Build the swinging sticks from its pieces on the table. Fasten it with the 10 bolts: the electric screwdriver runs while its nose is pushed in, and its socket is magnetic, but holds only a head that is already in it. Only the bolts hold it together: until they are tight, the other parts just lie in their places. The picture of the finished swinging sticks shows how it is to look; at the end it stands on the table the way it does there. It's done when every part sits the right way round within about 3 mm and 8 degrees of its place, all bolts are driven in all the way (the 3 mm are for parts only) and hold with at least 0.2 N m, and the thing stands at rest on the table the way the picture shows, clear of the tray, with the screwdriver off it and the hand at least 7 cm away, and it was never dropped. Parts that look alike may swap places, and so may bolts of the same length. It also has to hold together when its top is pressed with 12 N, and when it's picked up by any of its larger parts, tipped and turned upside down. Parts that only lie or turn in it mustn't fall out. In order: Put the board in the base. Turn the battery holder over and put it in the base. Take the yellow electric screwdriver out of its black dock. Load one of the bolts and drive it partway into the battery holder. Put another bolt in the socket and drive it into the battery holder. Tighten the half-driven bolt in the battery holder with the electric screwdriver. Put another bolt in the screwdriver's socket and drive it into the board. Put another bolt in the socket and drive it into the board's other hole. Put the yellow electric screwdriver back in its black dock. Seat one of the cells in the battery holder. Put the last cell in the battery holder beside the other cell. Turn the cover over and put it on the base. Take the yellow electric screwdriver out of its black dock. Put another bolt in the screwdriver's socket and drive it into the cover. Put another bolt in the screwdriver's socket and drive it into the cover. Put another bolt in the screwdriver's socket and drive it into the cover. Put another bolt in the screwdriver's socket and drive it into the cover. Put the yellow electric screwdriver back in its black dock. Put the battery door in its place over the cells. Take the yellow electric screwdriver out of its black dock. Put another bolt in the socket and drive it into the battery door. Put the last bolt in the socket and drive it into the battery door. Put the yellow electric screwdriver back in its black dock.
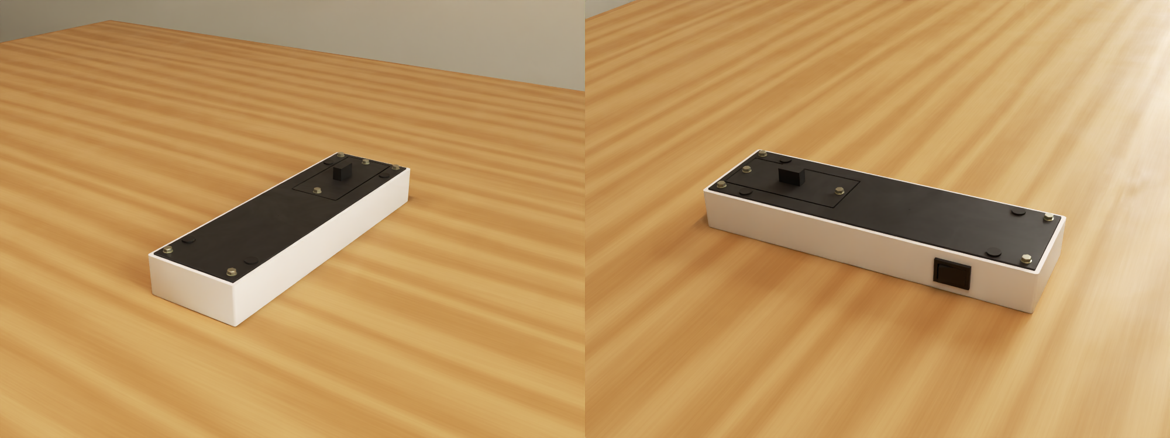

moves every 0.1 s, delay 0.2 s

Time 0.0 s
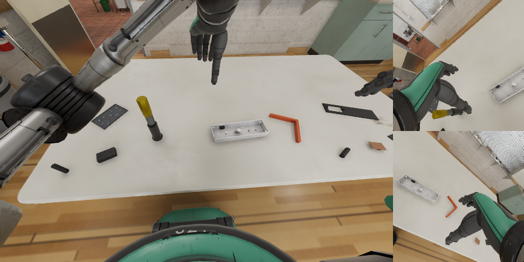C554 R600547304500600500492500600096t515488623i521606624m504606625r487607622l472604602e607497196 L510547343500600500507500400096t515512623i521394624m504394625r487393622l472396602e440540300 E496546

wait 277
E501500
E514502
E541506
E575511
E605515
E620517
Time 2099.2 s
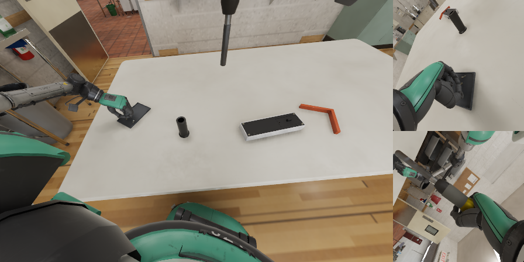C555 R499494326442508581419507441000t535561604i520535571m505535571r491530566l478529564e597534259 L406617353504600500400504493000t517461606i519448608m507457570r490460563l479461557e379536279 E520546

Rr498512486
hold
Lt500499500
hold
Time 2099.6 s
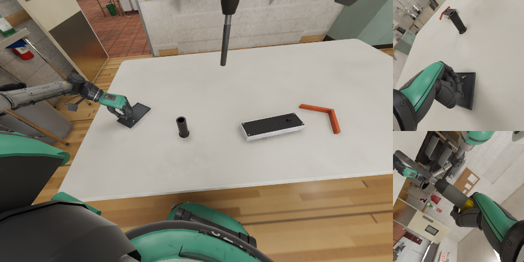C555 R499494326442508581419507441000t535561604i520535571m505535571r491530566l478529564e597534259 L406617353504600500400504493000t518461606i519448608m507457570r490460563l479461557e379536279 E520546

hold
hold
hold
hold
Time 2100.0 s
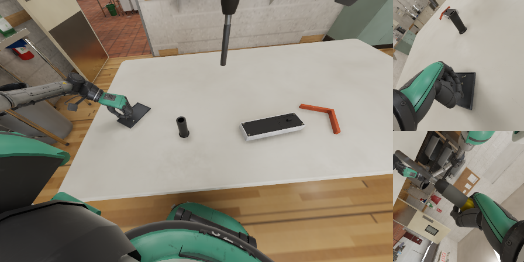C555 R499494326442508581419507441000t535561604i520535571m505535571r491530566l478529564e597534259 L406617353504600500400504493000t518461606i519448608m507457570r490460563l479461557e379536279 E520546

hold
Rl500510483
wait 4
R501499500 L501496500
R502499500500500499500 L503492501499499499500
L509487502496498497500
R502499499 L517483504493497495500
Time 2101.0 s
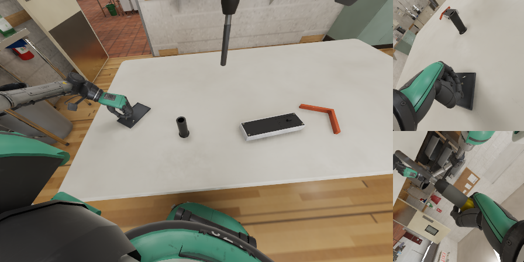C555 R499494327442508581419507441000t535561604i520535571m505535571r491530566l479529564e597534259 L406616353504600500400504493000t518461606i519448608m507457570r490460563l479461557e379536279 E520546

R502499499499501499500 L526481506490496493500
L532482507487494492500
L536483507485493491500
L537483507485493490500
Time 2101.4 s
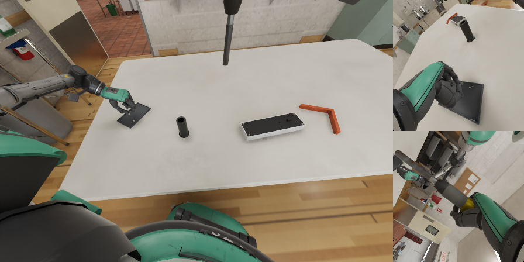C555 R500494326443509581419508442000t535561604i520535571m505535571r491530566l479529564e598534259 L414610354511599490401510488000t518461606i519448608m507457570r490460563l479461557e381537281 E520546

R500499500 L537484504485493489500
L536485502484493489500
L536485500484493489500
Rm499509482 L536484499485493489500
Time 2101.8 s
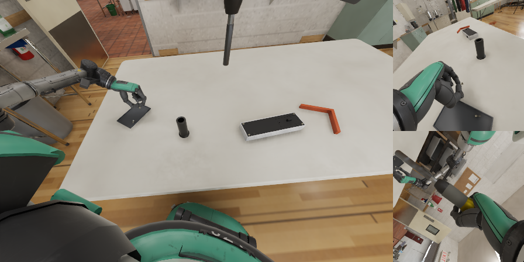C555 R500494327443509582419508442000t535561604i520535571m505535571r491530566l479529564e598534258 L429603356527592471405520475000t518461606i519448608m507457570r490460563l479461557e385539287 E520546

L535484497485493490500
Ri500509486 L535484495485493490500
L535484494485493489500
L535484492485493489500
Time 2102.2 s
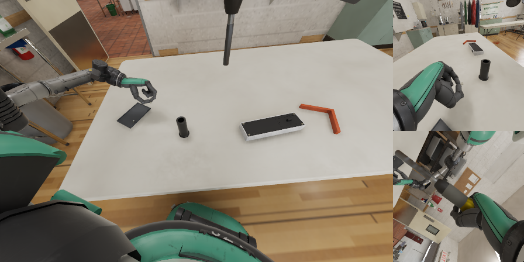C555 R500494327443509582419508442000t535561604i520535571m505535571r491530566l479529564e598534258 L444596354542579455411525461000t518461606i519448608m507457570r490460563l479461557e389541291 E520546

L534484490485493489500
Ri501509486l499509484 L534484489485493490500
L533485487485493490500t499499500
Rr499513487 L534485485484493489500e496498496
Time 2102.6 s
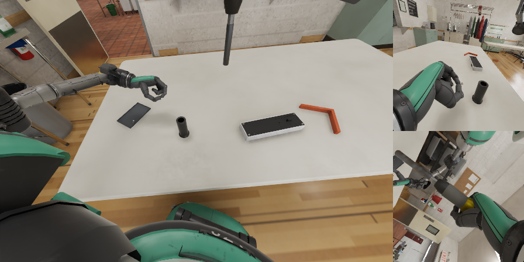C555 R500494327443509582419508442000t535561604i519535571m505535571r491530566l479529564e598534258 L457590351556563446419528449000t518461606i519448608m507457570r490460563l479461557e389542291 E520546

L533485483484493489500
L533484482485493489500i500502499
L533485480485492490500
L533485478485492490500
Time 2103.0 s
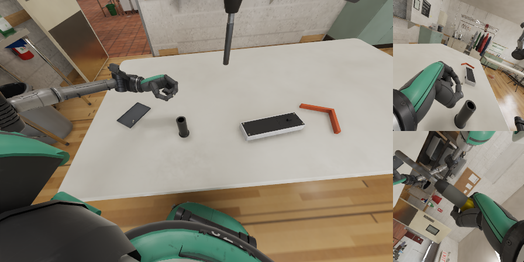C555 R500494327443509581419508442000t535561604i519535571m505535571r491531566l478529564e598534259 L473582344570539440429526434000t517460606i519448608m507457570r490460563l479461557e387542289 E520546

Rm500510483 L533485475485493489500
Ri502509486 L533486474485493489500
L534486473484493490500
L534486471484493490500
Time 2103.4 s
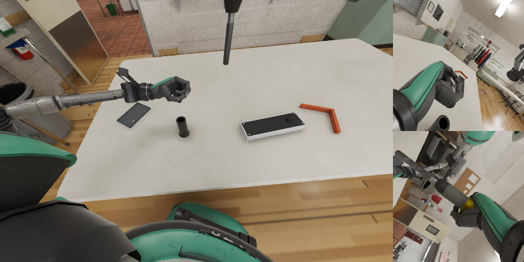C555 R500494326443509581419508442000t535561604i519535571m506535571r491531566l478529564e598534259 L487575335580515442440520423000t517460606i519448608m507457570r490460563l479461557e385542286 E520546

Rr498512486 L533485468485493489500
L532485467485493489500
L529486468486494491500
Rl500510483 L525488471488494492500
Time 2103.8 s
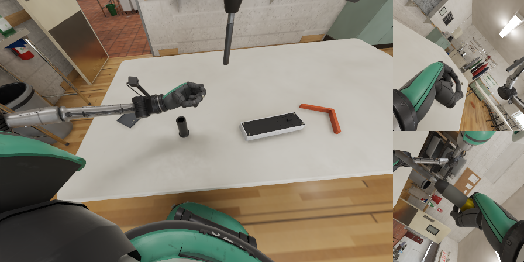C555 R500494326443509581419508442000t535561604i520535571m506535571r491530566l478529564e598534259 L499569325585494448449511415000t517460606i519448608m507457570r490460563l479461557e384544284 E520546

Rm499510483 L518491479491495494500
L511494486494497496500
L505497494t501499499
L502498498
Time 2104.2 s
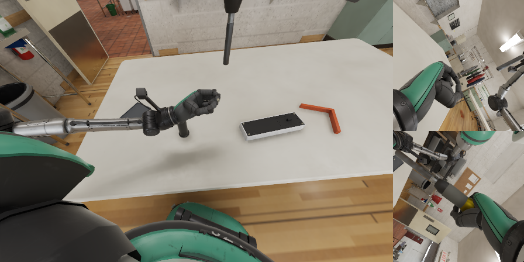C555 R500494326443509581419508442000t535561604i520535571m506535571r491530566l479529564e598534259 L510563314588476458457501410000t517460606i519448608m507457570r490460563l479461557e385548284 E520546

hold
Ri501509486
hold
hold
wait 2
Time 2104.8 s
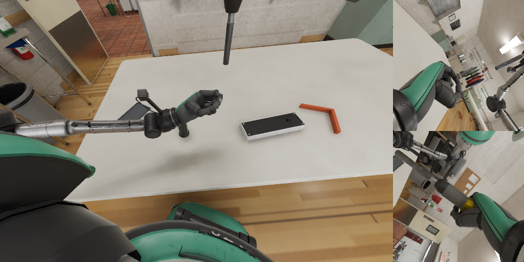C555 R500494326443509582419508442000t535561604i520535571m505535571r491530566l479529564e598534259 L511563313587474459458500409000t518461606i519448608m507457570r490460563l479461557e385549284 E520546

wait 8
Rl499509484
hold
hold
hold
hold
hold
Rm499510483
hold
hold
hold
hold
hold
Rl500510484
hold
hold
hold
hold
R499501499500499499500
R499505498500497500500 Lt500499500
R498513498499494500500
R497523498499489500500
R496531498499486499500
R495536497499484500500
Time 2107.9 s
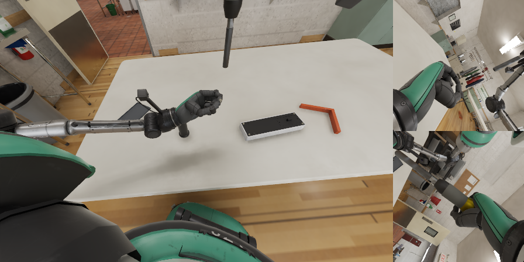C555 R500496326441508580420508440000t535561604i520535571m505535571r491530566l479529564e597536259 L511563313587474459458500409000t518461606i519448608m507457570r490460563l479461557e385549284 E520546

R495535497499485500500
R495530497499489500500
R497522498499493499500r498513487
R498513498
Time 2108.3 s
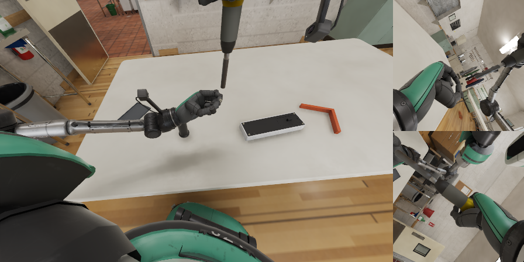C555 R497510324425509565435507424000t535561604i520535571m505535571r491530566l479529564e593548260 L511563313587474459458500409000t518461606i519448608m507457570r490460563l479461557e385549284 E520546

R499507500
R500502500
hold
hold
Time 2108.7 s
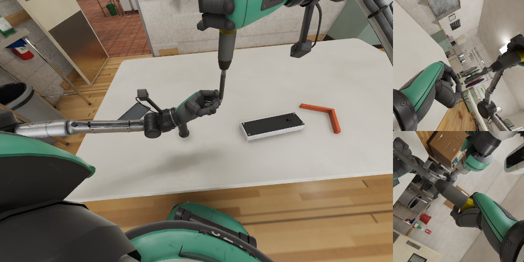C555 R496517324421509560440507420000t535561604i520535571m505535571r491530566l479529564e592551260 L511563313587474459458500409000t518461606i519448608m507457570r490460563l479461557e385549284 E520546

hold
hold
hold
Rm499510484
hold
hold
hold
hold
hold
hold
hold
Rm500510483
Ri501509485
hold
Rr499513487
hold
hold
Rl499509484
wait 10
Rr498512487
hold
hold
hold
R499500499
R499501499
Li500501500
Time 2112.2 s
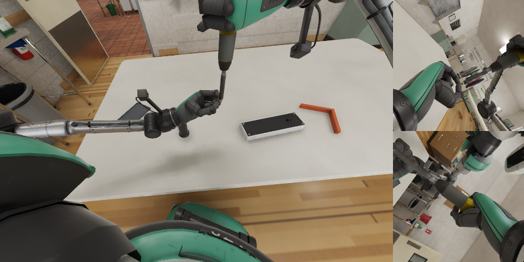C555 R496517324421509560440507420000t535561604i520535571m506535571r491530566l478529564e592551260 L511563313587474459458500409000t518461606i519448608m507457570r490460563l479461557e385549284 E520546

R500501500l500510483
hold
R500501500
Lt499498499
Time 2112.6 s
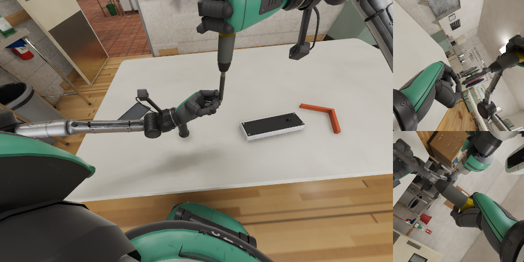C555 R496518324421509560440507420000t535561604i520535571m506535571r491530566l478529564e592552260 L511563313587474459458500409000t518461606i519448608m507457570r490460563l479461557e385549284 E520546

R500500499
R500500499 Lt500498499
Rm499510484
R499501500
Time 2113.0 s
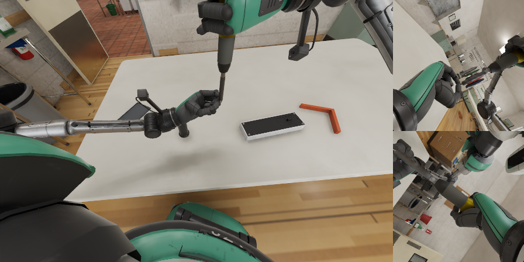C555 R496518324421509560440507420000t535561604i520535571m506535571r491530566l479529564e592552260 L511563313587474459458500409000t517460606i519448608m507457570r490460563l479461557e385549284 E520546

R499501499l500510484
hold
R500500499 L500499499
hold
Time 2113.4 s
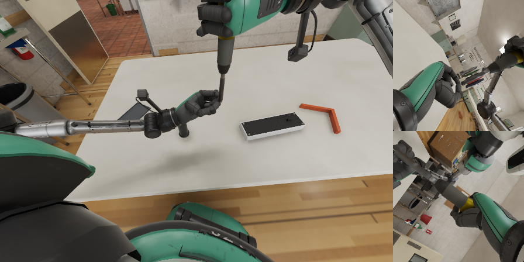C555 R496519324421509560440507420000t535561604i520535571m505535571r491530566l479529564e592552260 L511563313587474459458500409000t517461606i519448608m507457570r490460563l479461557e385549284 E520546

Li500502499
hold
hold
R500499500500500500500l499509484
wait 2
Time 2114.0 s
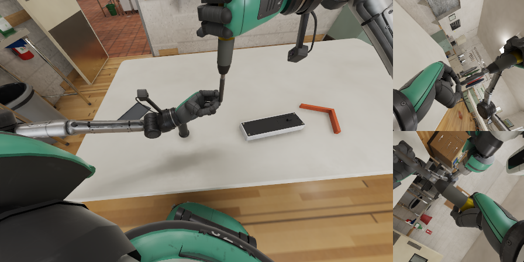C555 R496519324421509560440507420000t535561604i520535571m505535571r491530566l479529564e592552259 L511563313587474459458500409000t517461606i519448608m507457570r490460563l479461557e385549284 E520546

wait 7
Rm500510483
Lt501499499
hold
hold
Lt500498499
hold
Rl500510484
Lt500499500
Rm499510483 Li500501499
hold
Lm500500501
Lr500500501
Ll500500501
hold
hold
hold
R500497499 Lm499500501
R500495499
R500491499
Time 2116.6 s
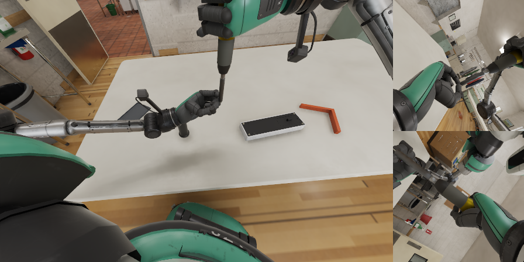C555 R496519324421509560440507420000t535561604i520535571m505535571r491530566l479529564e592553259 L511563313587474459458500409000t518461606i519448608m507457571r490460564l479461558e385549284 E520546

R500488500
R500488500
R500491500 Li500501500
R500495499 L500500500
